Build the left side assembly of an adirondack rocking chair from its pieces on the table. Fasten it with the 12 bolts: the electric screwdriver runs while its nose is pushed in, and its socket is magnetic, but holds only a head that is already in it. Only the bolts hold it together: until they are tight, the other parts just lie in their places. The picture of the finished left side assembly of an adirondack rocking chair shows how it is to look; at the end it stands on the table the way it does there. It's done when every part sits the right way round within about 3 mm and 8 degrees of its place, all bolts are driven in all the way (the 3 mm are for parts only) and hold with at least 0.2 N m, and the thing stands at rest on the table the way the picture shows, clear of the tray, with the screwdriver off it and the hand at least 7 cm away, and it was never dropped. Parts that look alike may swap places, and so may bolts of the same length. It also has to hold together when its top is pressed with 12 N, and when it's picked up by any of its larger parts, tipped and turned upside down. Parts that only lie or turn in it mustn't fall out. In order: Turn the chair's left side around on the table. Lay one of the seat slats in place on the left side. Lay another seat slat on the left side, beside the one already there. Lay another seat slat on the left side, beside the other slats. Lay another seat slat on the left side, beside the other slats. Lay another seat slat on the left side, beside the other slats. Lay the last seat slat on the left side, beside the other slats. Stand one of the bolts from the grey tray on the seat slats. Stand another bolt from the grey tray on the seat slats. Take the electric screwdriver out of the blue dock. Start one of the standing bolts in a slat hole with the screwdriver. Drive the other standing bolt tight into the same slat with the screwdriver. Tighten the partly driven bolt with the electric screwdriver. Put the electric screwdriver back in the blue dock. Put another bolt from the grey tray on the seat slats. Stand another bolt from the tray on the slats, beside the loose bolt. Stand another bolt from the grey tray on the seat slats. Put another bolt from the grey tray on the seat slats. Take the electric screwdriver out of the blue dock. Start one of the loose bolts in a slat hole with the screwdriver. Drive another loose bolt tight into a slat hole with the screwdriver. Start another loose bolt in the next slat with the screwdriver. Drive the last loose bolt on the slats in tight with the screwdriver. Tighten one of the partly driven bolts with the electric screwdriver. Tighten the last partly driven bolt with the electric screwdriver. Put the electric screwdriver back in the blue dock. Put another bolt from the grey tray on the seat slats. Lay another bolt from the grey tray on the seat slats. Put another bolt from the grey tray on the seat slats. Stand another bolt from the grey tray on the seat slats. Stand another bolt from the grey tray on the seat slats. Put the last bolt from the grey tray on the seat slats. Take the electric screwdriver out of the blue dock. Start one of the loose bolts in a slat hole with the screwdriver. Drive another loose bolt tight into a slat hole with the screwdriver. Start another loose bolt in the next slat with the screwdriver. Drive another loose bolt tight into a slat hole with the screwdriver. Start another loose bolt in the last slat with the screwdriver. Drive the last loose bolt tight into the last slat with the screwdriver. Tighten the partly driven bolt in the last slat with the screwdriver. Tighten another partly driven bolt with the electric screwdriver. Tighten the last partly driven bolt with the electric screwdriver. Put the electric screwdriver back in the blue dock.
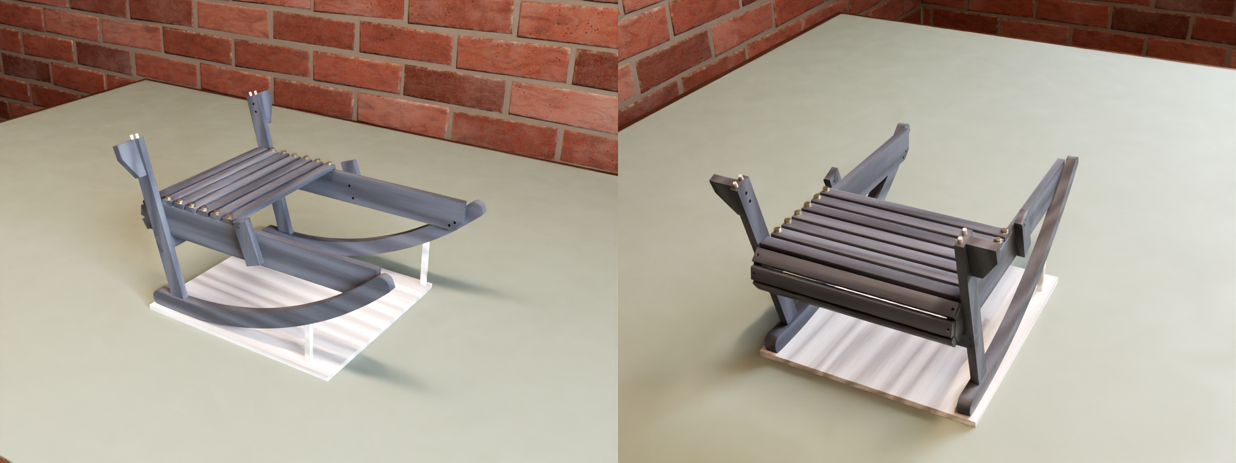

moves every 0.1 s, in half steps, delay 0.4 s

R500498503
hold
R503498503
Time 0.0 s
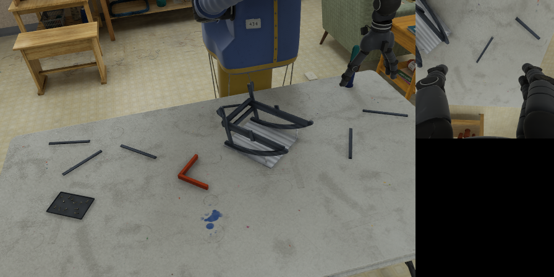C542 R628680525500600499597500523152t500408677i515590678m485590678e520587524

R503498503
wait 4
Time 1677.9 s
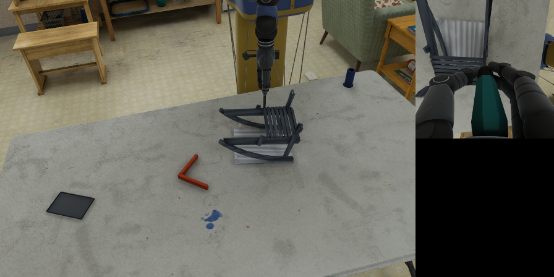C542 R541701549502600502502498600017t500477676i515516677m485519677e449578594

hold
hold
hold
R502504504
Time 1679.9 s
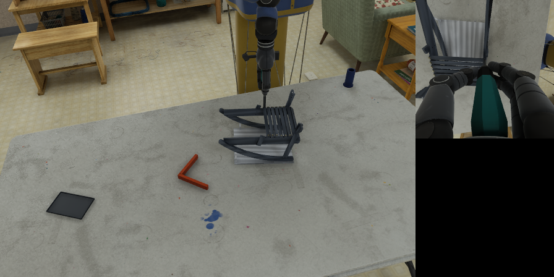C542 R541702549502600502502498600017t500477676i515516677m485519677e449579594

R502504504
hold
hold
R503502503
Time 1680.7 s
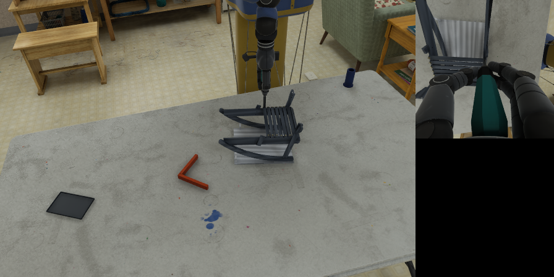C542 R541702549502600502502498600017t500477676i515516677m485519677e449579594

hold
hold
hold
hold
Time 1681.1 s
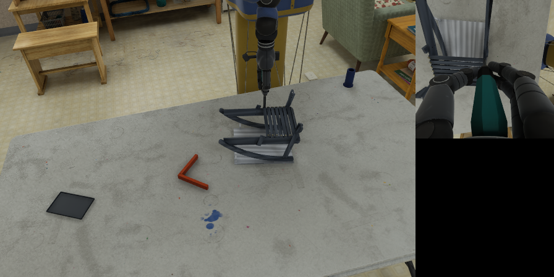C542 R541702549502600502502498600017t500477676i515516677m485519677e450579594

hold
hold
hold
hold
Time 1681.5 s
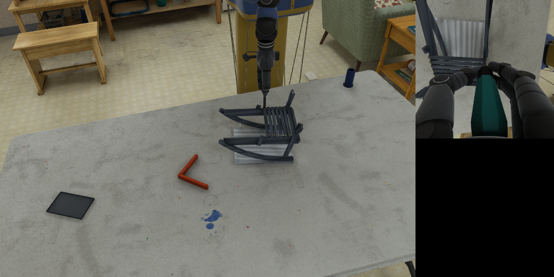C542 R541702549502600502502498600017t500477676i515516677m485519677e449579594

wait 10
R502500504
R502496504
R501496493510500501500e518500492
R502500477527500501500
R503504467538500500500
R503508465540500502500
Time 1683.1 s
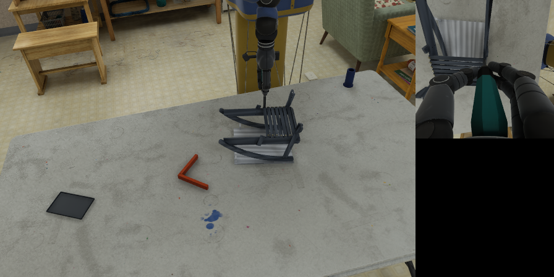C542 R541702549502600502502498600017t500477676i515516677m485519677e449579594

R502510466538500500500e602506456
R501512467538500500500e623498457
R501512470535500500500
R504512476530500501500
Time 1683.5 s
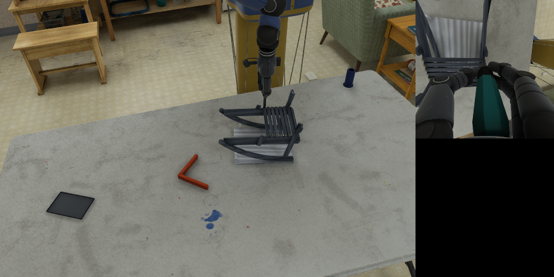C542 R541702544502597522502478597017t500478676i515516677m485519677e457580590

R502514480527500501500e633528467
R503508489518498501500
R504500498e568504490
R500496506
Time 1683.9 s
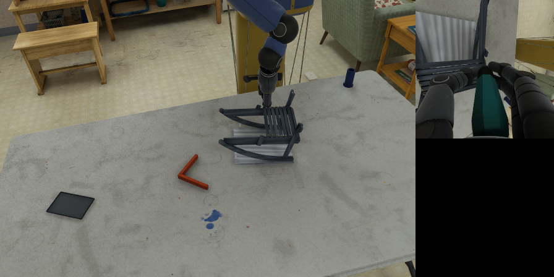C542 R540704537503587549501451587017t500477676i515516677m485519677e480581581

R499492507499500501500i500484494e524492501
hold
R503494503
hold
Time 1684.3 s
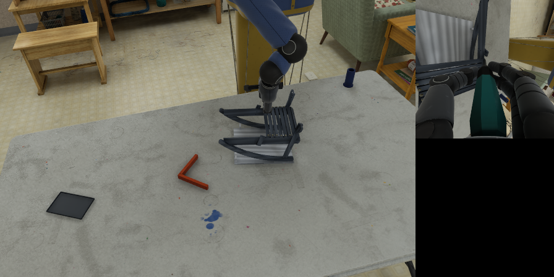C542 R540706534502581558501442581017t500477676i515516677m485519677e498583577

hold
hold
hold
hold
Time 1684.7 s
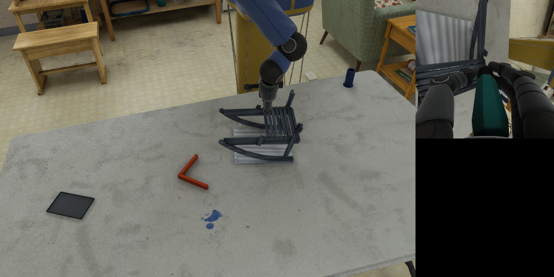C542 R540705535502582558501442582017t500477676i515516677m485519677e500581578

hold
hold
hold
hold
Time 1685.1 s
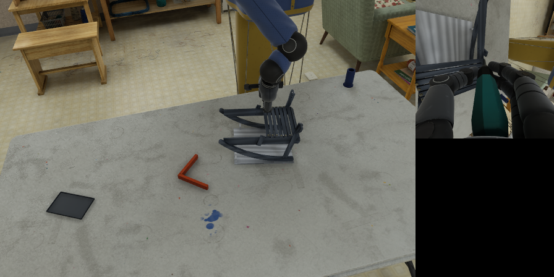C542 R540705535502582558501442582017t500477676i515516677m485519677e500581578

hold
hold
hold
hold
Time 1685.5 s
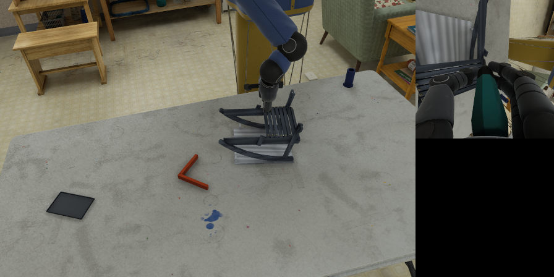C542 R540705535502582558501442582017t500477676i515516677m485519677e500581578

hold
hold
hold
hold
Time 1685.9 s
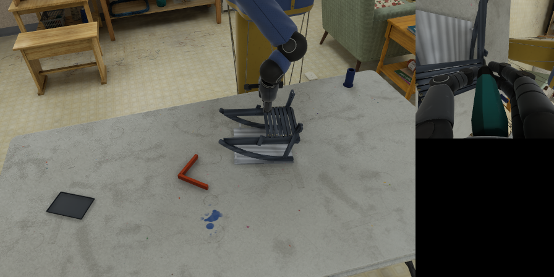C542 R540705535502582558501442582017t500477676i515516677m485519677e500581578

hold
hold
hold
hold
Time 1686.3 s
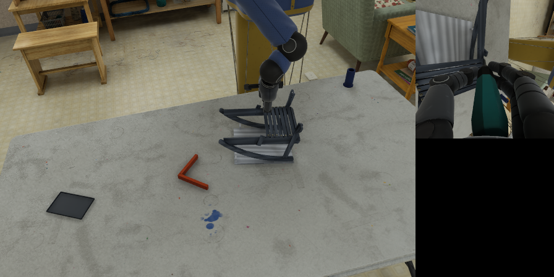C542 R540705535502582558501442582017t500477676i515516677m485519677e500581578

hold
hold
hold
Ri500483493
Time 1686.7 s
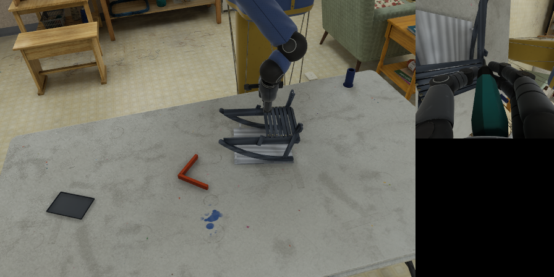C542 R540705535502582558501442582017t500477676i515516677m485519677e500581578

hold
hold
hold
hold
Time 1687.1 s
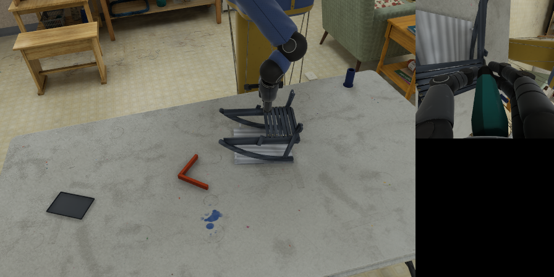C542 R540705535502582558501442582017t500477676i515516677m485519677e500581578

hold
hold
hold
hold
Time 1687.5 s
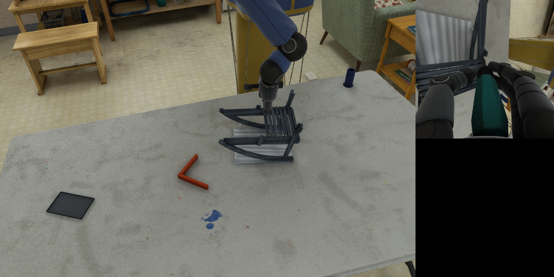C542 R540705535502582558501442582017t500477676i515516677m485519677e500581578

hold
hold
hold
hold
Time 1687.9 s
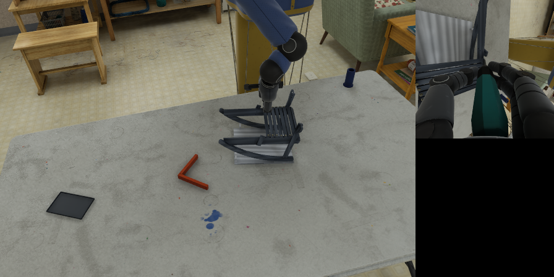C542 R540705535502582558501442582017t500477676i515516677m485519677e500581578

hold
hold
hold
hold
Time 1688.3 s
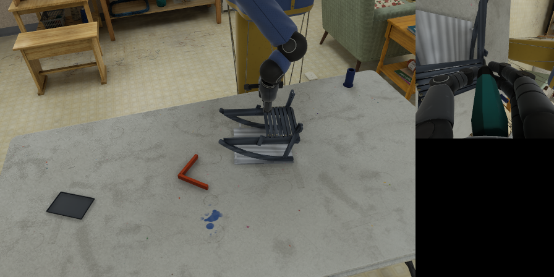C542 R540705535502582558501442582017t500477676i515516677m485519677e500581577

hold
hold
hold
hold
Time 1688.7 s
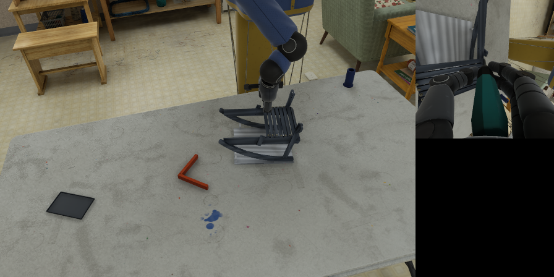C542 R540705535502582558501442582017t500477676i515516677m485519677e500581577

hold
hold
hold
hold
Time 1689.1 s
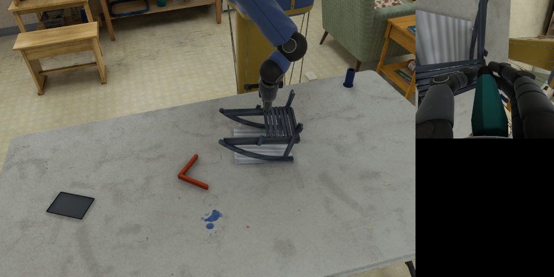C542 R540705535502582558501442582017t500477676i515516677m485519677e500581577

hold
R503494503
R501490501e523494499
R501486496496500502500
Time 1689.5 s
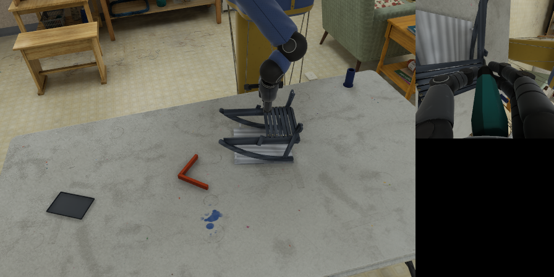C542 R540705535502582558501442582017t500477676i515516677m485519677e500581577

R501482490492500500500
R501480482486500500500
R499476472482500499500
R500474462476500499500
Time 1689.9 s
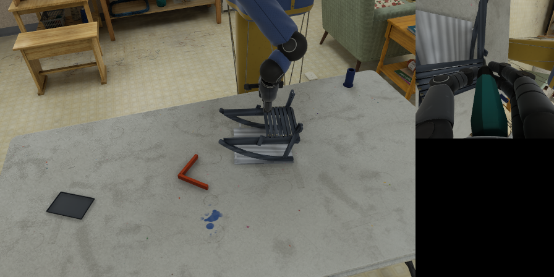C542 R540705534502582558501442582017t500477676i515516677m485519677e501579578

R500474453469500501500
R503474448465500500500
R506472445463500498500
R506474447465500500500
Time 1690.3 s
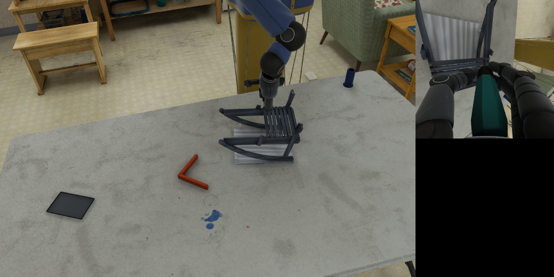C542 R540701528502588548501452588017t500477676i515516677m485519677e496576579

R504476452466502501500
R506478459470502499500e462512505
R502484469476500499500e460528501
R501488479483500500500
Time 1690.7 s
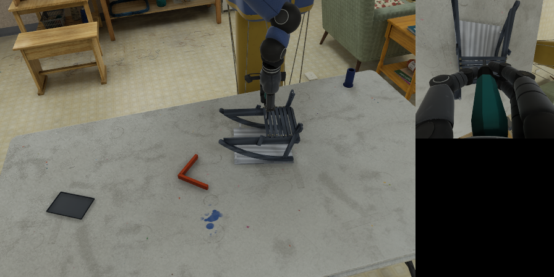C542 R540697516501597525501475597017t500477676i515516677m485519677e486571583

R502490486489500500500
R504490496
R501494501497500500500
hold
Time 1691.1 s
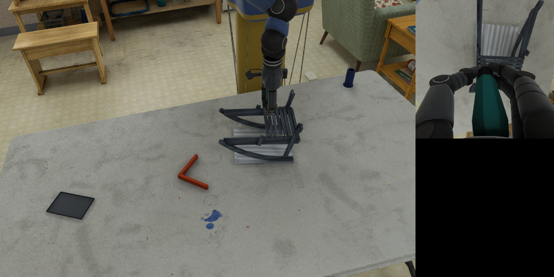C542 R540694506501600506502494600017t500477676i515516677m485519677e478571585

hold
hold
hold
hold
